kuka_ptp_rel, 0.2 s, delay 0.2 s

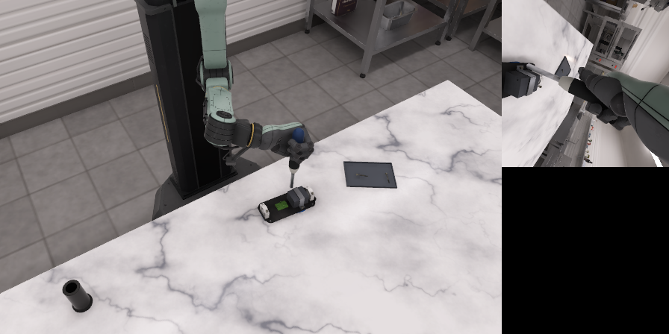R joints 26 -10 122 72 -91 -147, 505 53 165, 89 32 -33, -35 94 -4, 0, tips 80 114 95, 28 38 84, 7 37 70, -16 38 60. Torso joints 625. Camera 1016 -461 996, -55 34 -76, 53 85 0

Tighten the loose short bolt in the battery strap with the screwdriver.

PTP_REL {A1 -0.48, A2 0.80, A3 -1.38, A4 -0.19, A5 0.60, A6 -0.41}
